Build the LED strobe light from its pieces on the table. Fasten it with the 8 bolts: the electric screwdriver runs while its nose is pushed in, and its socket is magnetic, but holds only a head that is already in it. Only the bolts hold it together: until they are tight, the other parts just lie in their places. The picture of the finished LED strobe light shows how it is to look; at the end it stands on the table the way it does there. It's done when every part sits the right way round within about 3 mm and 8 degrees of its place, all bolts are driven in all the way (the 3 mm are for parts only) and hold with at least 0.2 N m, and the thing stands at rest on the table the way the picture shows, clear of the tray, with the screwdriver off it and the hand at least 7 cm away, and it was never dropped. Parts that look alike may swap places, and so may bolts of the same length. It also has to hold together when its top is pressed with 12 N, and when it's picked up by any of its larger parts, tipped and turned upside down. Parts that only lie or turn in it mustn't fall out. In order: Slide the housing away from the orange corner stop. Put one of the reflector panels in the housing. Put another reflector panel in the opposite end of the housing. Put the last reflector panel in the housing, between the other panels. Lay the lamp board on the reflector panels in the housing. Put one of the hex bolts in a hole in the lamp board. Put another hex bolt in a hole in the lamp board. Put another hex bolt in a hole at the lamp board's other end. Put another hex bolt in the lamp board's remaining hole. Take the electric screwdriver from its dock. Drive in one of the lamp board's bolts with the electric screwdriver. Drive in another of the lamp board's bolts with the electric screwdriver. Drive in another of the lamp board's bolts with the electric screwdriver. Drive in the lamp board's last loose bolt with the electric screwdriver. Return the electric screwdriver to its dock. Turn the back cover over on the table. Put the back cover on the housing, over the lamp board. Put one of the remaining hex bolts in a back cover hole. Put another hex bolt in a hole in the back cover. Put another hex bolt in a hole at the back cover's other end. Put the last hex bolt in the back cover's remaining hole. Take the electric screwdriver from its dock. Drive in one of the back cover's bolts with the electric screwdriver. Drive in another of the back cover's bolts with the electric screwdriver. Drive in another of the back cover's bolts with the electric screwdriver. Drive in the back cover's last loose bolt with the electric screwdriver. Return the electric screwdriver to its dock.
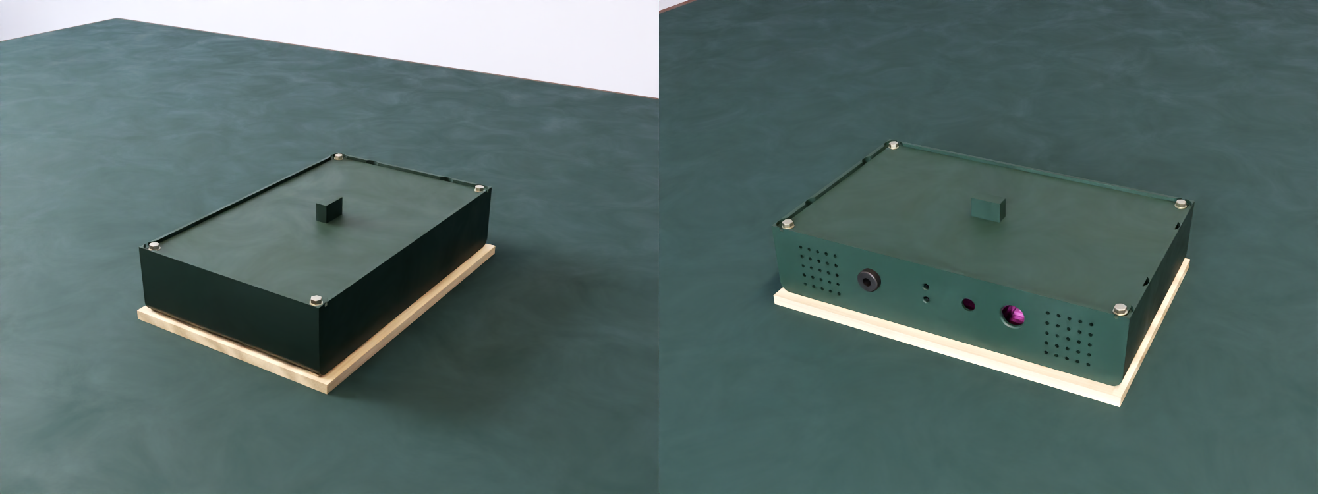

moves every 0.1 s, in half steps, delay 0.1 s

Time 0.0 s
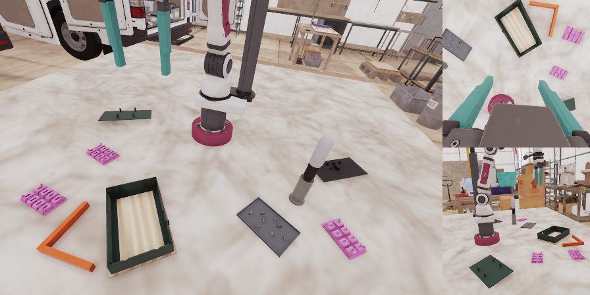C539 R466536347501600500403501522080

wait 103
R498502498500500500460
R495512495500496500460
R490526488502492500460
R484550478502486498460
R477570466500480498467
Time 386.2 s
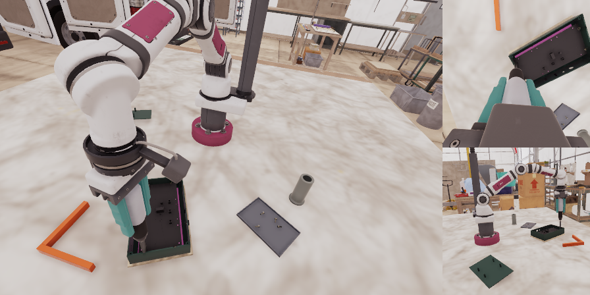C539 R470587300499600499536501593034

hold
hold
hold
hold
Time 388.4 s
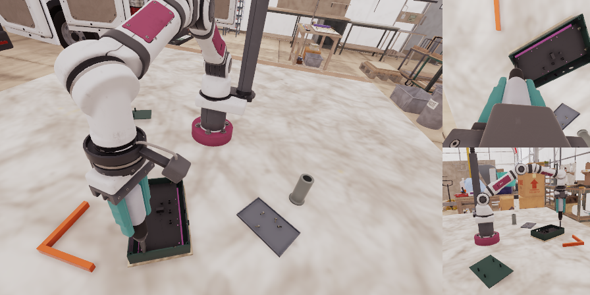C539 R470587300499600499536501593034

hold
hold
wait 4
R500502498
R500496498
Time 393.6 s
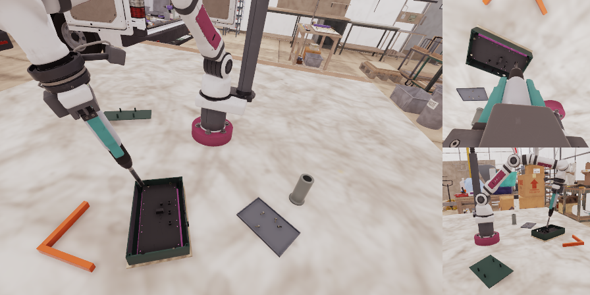C539 R452572333521597514441501581034

R497504534499468504500
R498502518500480502500
R498500508500490502500
hold
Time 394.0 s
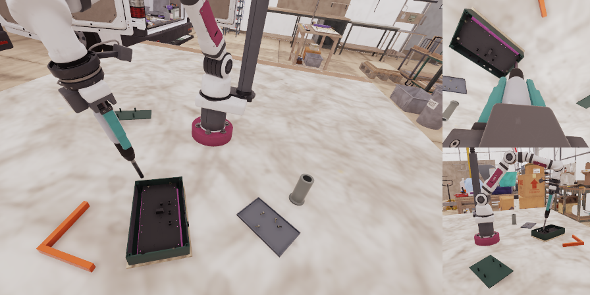C539 R452574339515598516426501567034

hold
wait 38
R509500504499500504500
R523506509498498508500
R534512512495498515500
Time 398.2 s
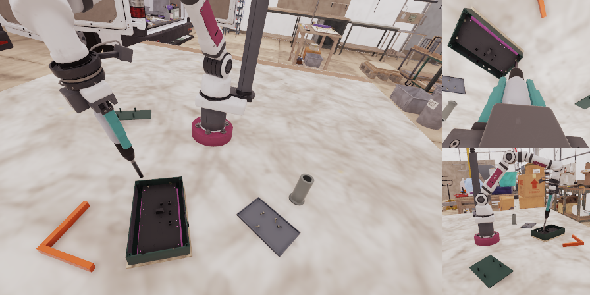C539 R452574340514598516425500566034

R542514513493498521500
R542516515493498523500
R539516517492498525500
R535518516491498523500
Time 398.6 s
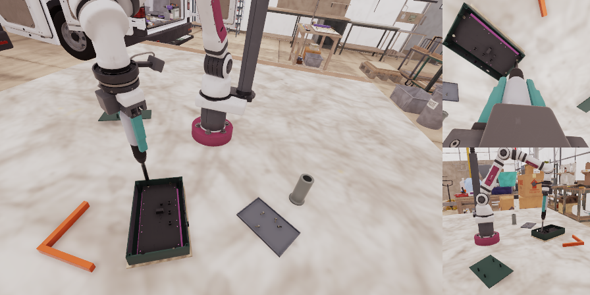C539 R461578343497599511425491565034

R528522512492500519500
R514522509494500511500
R501520504497500505500
R496514501
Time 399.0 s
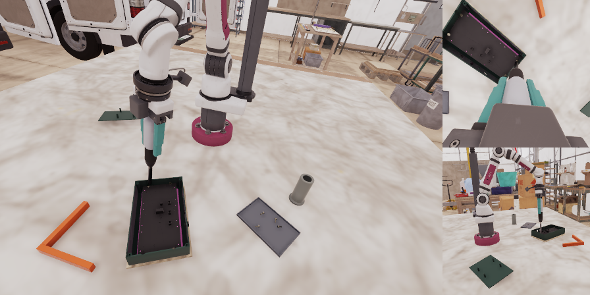C539 R465582345485599505426485566034

R496510499
hold
R500504500
R498504502498500500500
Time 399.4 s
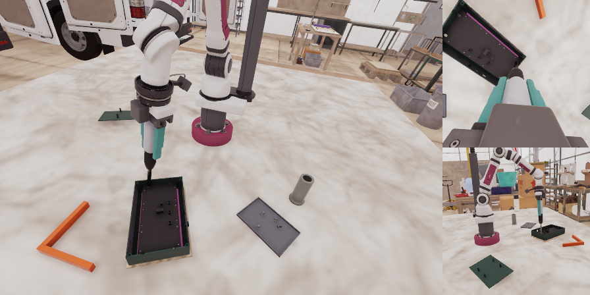C539 R465584345484599505426485566034

R497502503
R495502503496500499500
R497502503
R495502503497500497500
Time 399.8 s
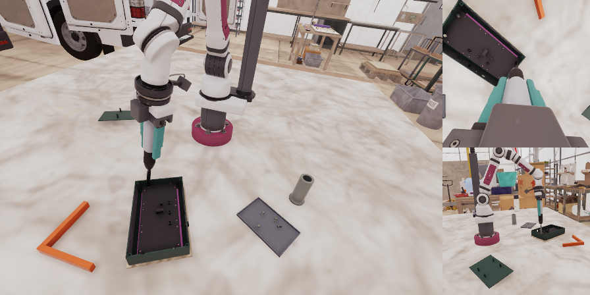C539 R464585346484599504426485566034

R493502503496500499500
R489502502497500497500
R486500499497500493500
R482502498498502489500
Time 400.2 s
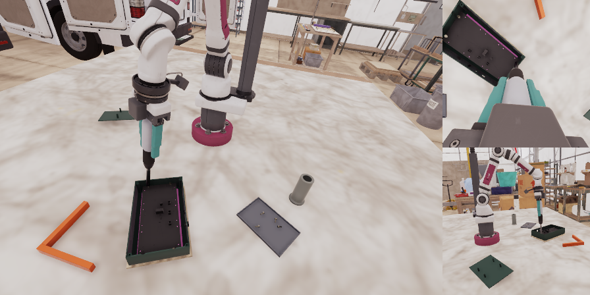C539 R463585346487599502426489566034

R482502498498502489500
R484502498498500489500
R484504498498498489500
R486504499500500490500
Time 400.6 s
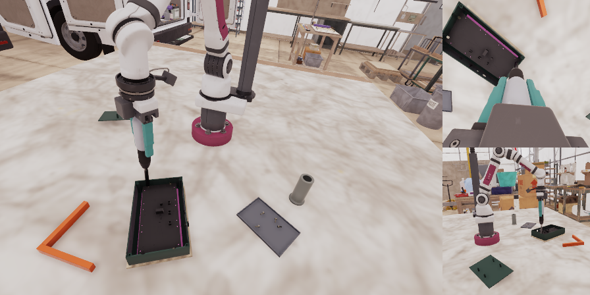C539 R460584346497600502426496567034

R487502501500500490500
R495504505497500495500
R506504510495498503500
R509502506496498507500
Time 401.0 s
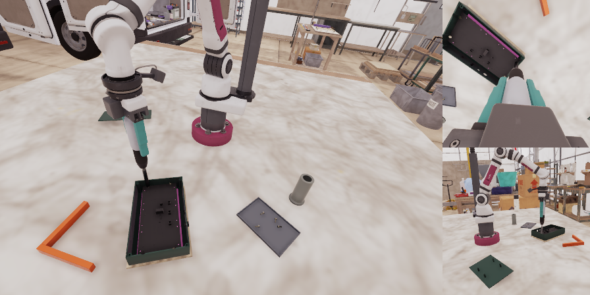C539 R458585346503600501426501567034

R504502501499500504500
hold
hold
R500502500
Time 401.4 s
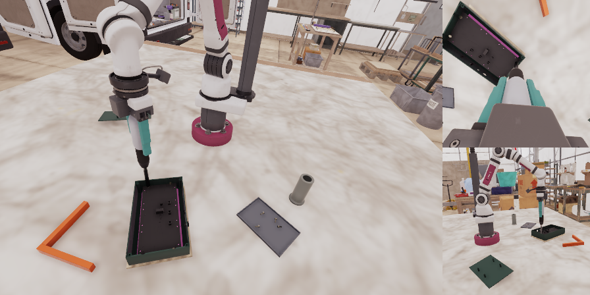C539 R459585347500600500425500566034

hold
hold
hold
hold
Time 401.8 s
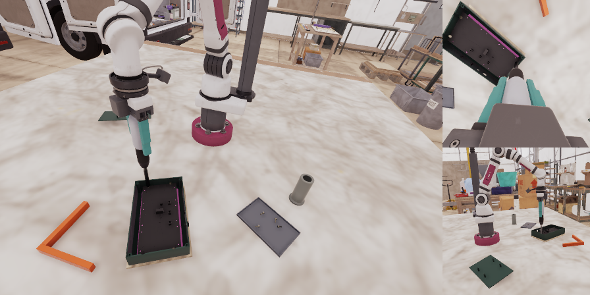C539 R459585347500600500425500566034

hold
hold
hold
hold
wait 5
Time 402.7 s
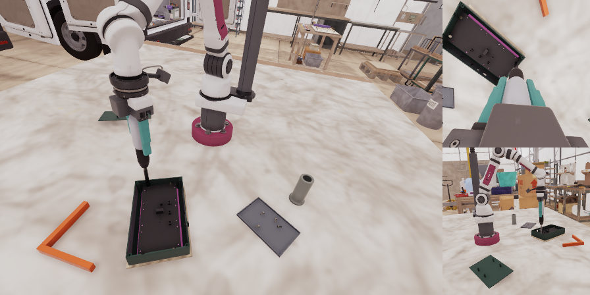C539 R459585347500600500425500566034

hold
hold
hold
hold
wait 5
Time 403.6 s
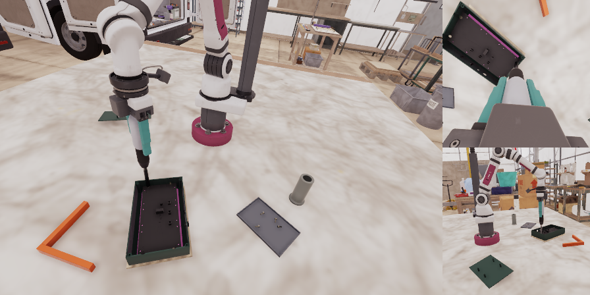C539 R459585347500600500425500566034

hold
hold
hold
hold
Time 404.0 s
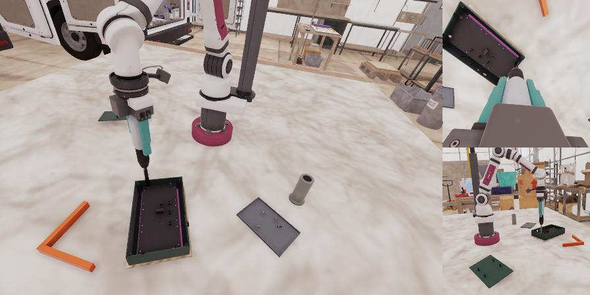C539 R459585347500600500425500566034

hold
hold
hold
hold
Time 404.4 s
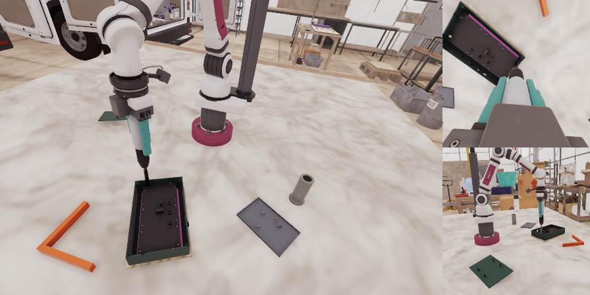C539 R459585347500600500425500566034

hold
hold
hold
hold
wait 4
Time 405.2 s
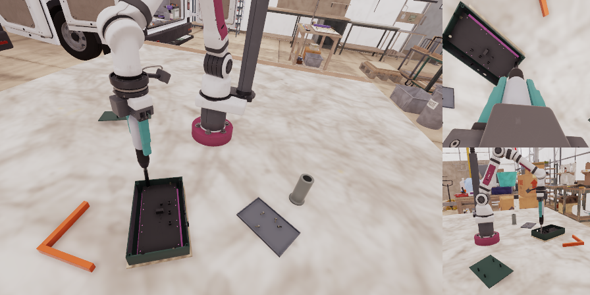C539 R459585347500600500425500566034

hold
R500504500
R500506502
R500508502
R498508502
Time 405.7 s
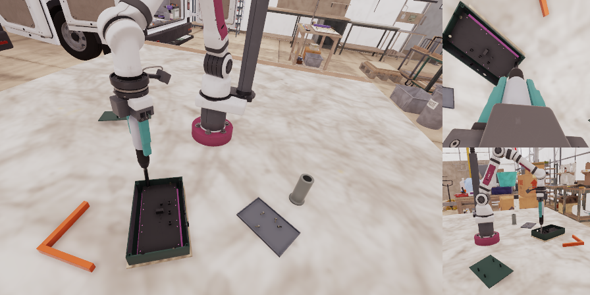C539 R459585347500600499425501566034

R498508500
R500508500
R500508500
R500508500
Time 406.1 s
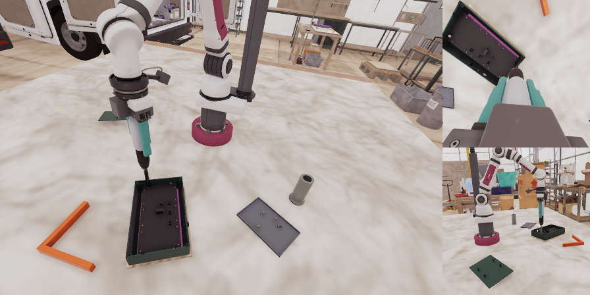C539 R459585347501600499425501566034

hold
hold
hold
hold
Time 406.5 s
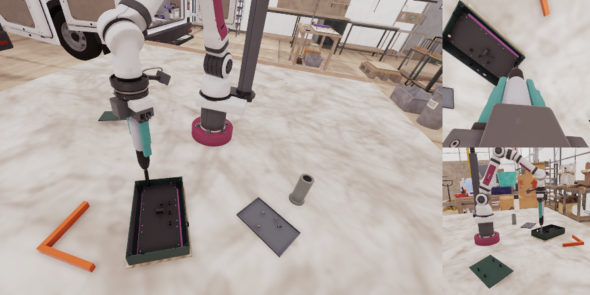C539 R459586347500600500425501566034

hold
hold
R500508500
hold
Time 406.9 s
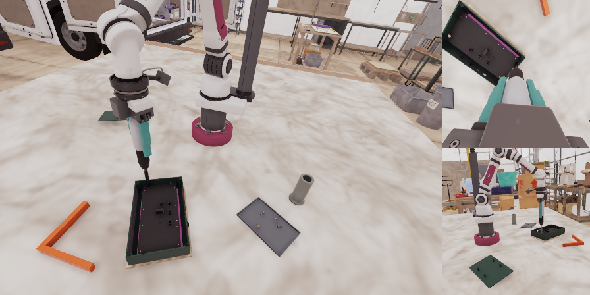C539 R459586347500600500425501566034

R500508500
R500510500
hold
R500510498
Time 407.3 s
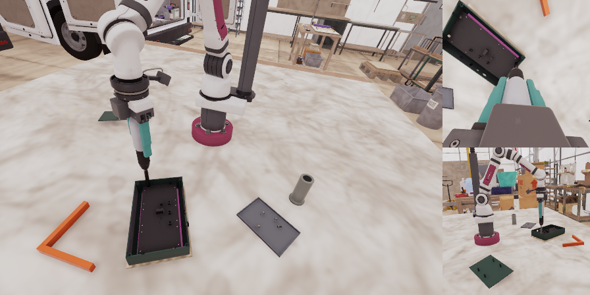C539 R459586347500600500425500566034

hold
R500512500
hold
hold
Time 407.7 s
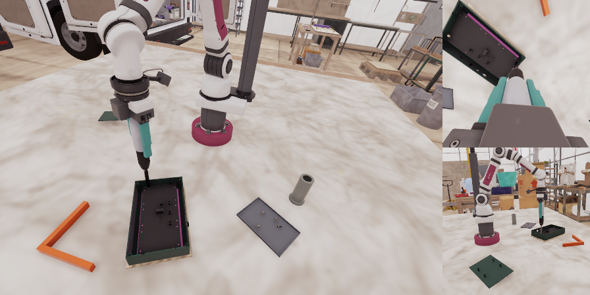C539 R459586347500600500425500566034

hold
hold
hold
hold
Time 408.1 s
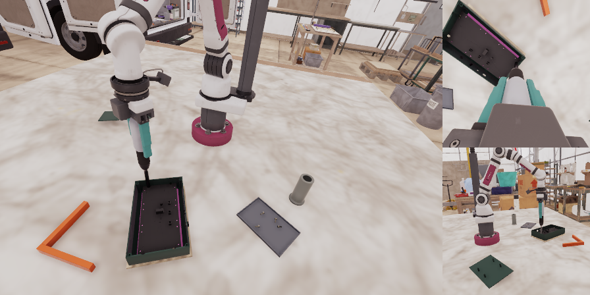C539 R459586347500600500425500566034

hold
hold
hold
hold
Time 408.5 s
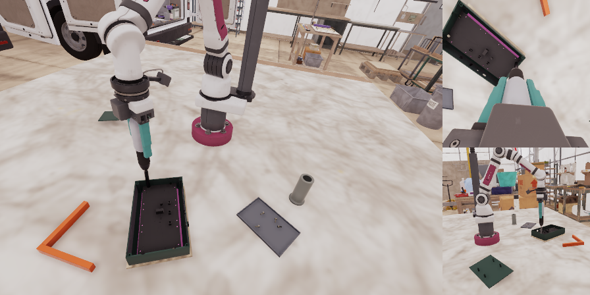C539 R459586347500600500425500566034

hold
hold
hold
hold
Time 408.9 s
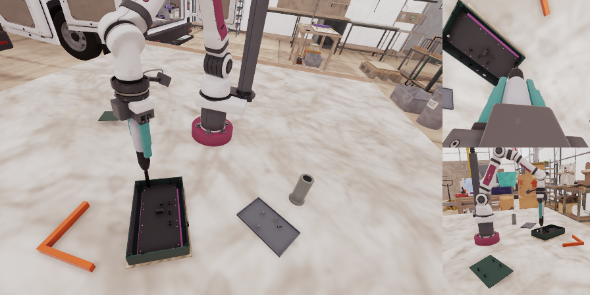C539 R459586347500600500425500566034

hold
hold
hold
hold
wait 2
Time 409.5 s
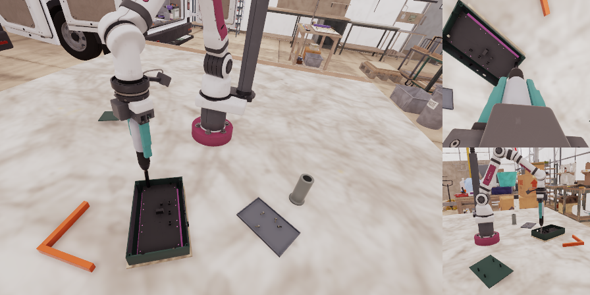C539 R459586347500600500425500566034

hold
hold
hold
hold
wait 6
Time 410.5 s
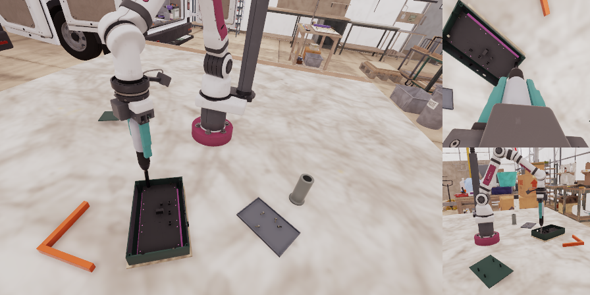C539 R459586347500600500425500566034

hold
hold
hold
hold
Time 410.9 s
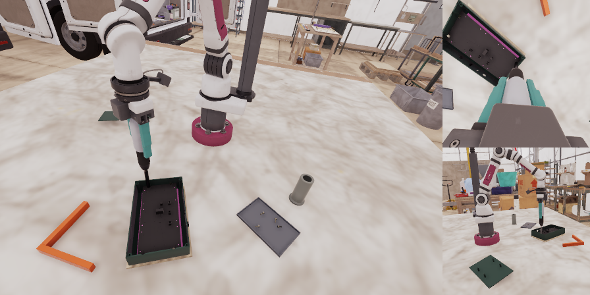C539 R459586347500600500425500566034

hold
hold
hold
hold
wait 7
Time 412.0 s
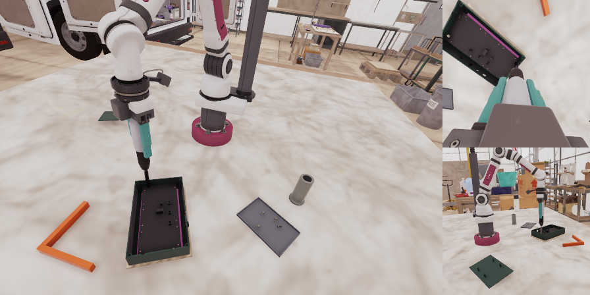C539 R459586347500600500425500566034

hold
hold
hold
hold
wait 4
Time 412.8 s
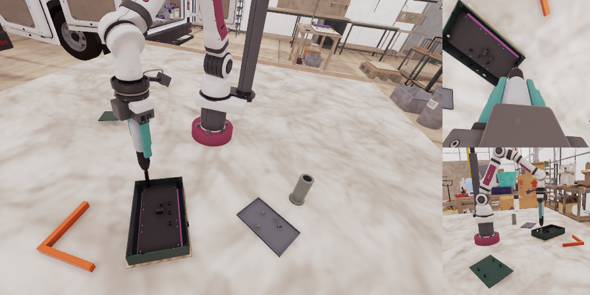C539 R459586347500600500425500566034

hold
hold
hold
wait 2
R500504500
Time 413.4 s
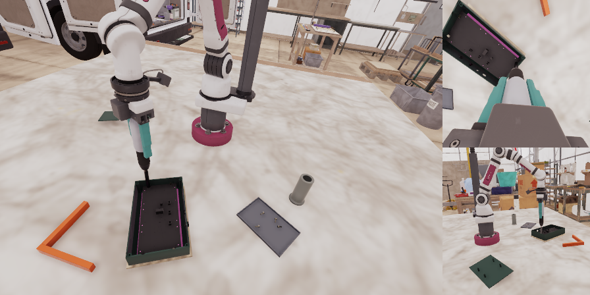C539 R459586347500600500425500566034

R502496500
R500494500
R500496498
R497500497500500498500
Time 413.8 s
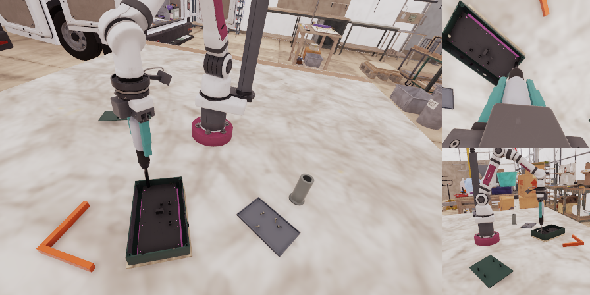C539 R459585347500600500425500566034

R493500492503500497500
R488500489506500493500
R483500484508500492500
R480500479510502490500
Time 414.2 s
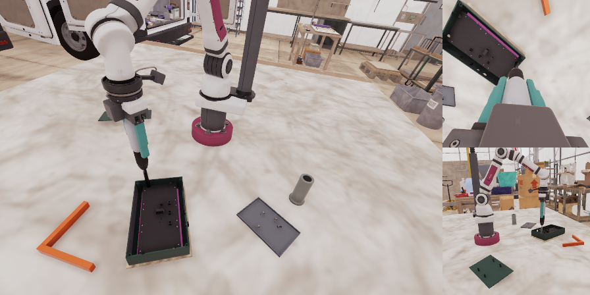C539 R457585345506600506425501566034

R477500476513502488500
R477502474513500487500
R481504475514500485500
R483508476514500485500
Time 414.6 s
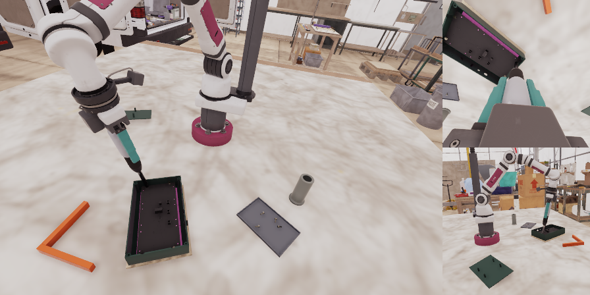C539 R453586341515597517425500566034

R482508478514500485500
R483508482514500485500
R487508487511500488500
R492504490508500492500
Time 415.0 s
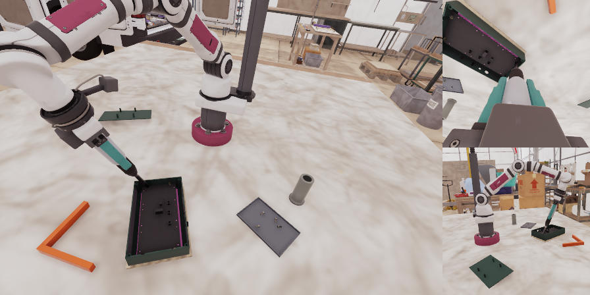C539 R450588337526592529425500566034

R495500493505500495500
R497494495503500497500
R499488496
R498480498
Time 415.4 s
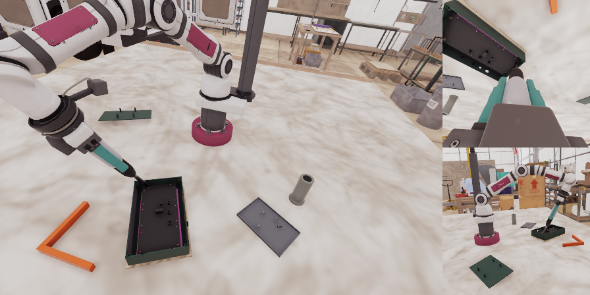C539 R449587336529590532425501566034

R498474500498500502500
R498466502497500503500
R500462502497500503500
R502470500
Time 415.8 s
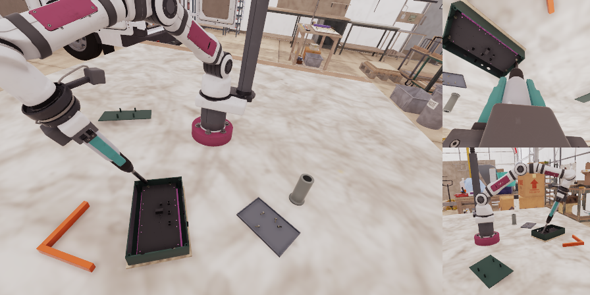C539 R449581336528591530425501566034

R502486500
hold
hold
hold
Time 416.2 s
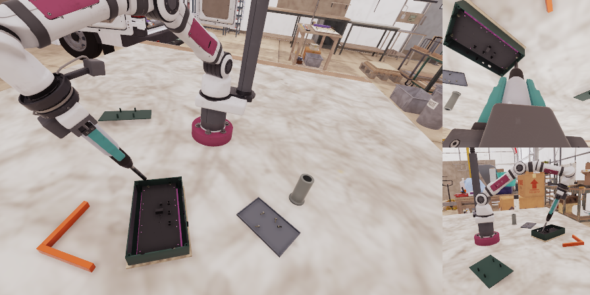C539 R449579336527591530425501566034

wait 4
R504496501500498500500
R513494499500492502500
R527490500498482502500
R542484503495466503500
